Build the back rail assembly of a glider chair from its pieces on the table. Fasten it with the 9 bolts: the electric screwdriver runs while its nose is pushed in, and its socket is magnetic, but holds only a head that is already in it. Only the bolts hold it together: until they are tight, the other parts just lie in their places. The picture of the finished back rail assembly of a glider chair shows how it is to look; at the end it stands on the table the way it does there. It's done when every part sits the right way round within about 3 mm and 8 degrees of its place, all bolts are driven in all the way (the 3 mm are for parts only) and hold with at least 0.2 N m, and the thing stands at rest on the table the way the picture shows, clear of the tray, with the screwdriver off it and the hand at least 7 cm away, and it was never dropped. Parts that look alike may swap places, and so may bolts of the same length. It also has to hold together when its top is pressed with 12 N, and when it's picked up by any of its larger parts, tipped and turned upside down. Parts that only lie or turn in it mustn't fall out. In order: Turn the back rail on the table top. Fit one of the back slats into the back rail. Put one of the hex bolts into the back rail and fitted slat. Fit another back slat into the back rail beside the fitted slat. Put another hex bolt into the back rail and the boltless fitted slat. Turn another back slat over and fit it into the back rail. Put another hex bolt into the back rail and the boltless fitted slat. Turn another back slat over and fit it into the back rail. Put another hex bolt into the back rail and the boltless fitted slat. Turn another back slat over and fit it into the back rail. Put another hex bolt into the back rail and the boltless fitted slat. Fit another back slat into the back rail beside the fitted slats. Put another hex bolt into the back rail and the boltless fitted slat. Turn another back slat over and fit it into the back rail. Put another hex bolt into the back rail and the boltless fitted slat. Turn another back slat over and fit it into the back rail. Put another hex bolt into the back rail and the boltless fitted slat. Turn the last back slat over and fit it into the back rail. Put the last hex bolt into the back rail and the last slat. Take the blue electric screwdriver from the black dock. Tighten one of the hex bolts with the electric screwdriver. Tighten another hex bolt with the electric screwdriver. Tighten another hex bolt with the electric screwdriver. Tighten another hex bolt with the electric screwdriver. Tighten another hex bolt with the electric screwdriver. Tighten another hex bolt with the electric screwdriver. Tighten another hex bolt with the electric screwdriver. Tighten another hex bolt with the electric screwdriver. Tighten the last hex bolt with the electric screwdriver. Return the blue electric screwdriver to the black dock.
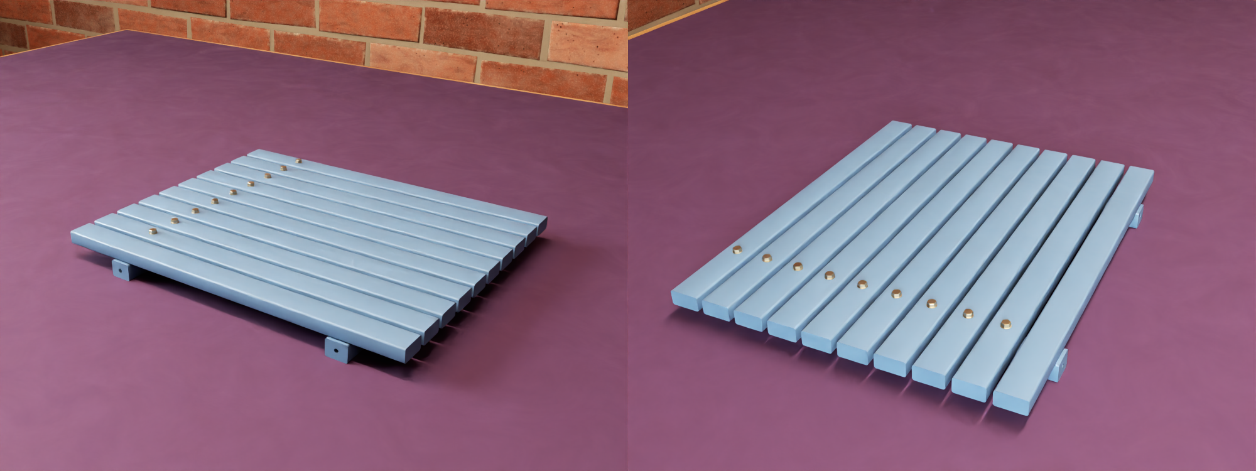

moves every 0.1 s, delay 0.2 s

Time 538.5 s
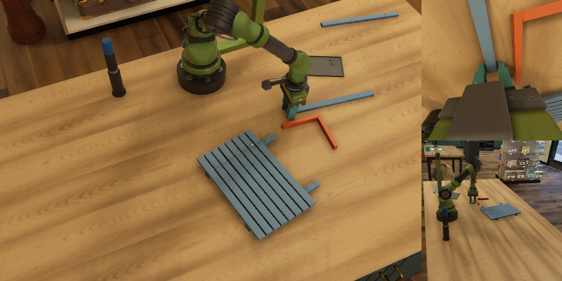C555 R560788483500600500526500404038e503679472

R500498500
R500494501
R502490501500503500500
R505487502500508500500
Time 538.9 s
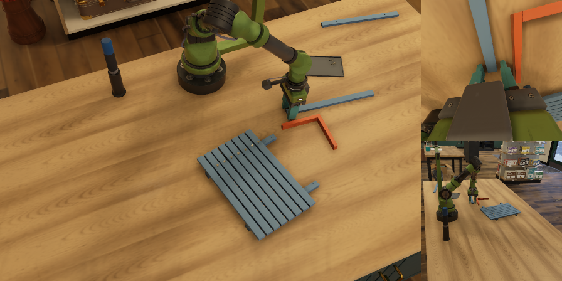C555 R560787483500600500526500404038e502678472

R509487503500515500500
R513488504500521500500
R518491505500527500500
R522495506500532500500e516502503
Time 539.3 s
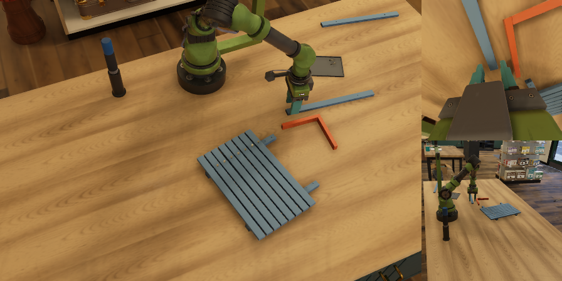C555 R564781484500600500505500400038e503676476

R523497506500533500500
R522497506500533499500
R522498506500533499500
R523499506500534500500
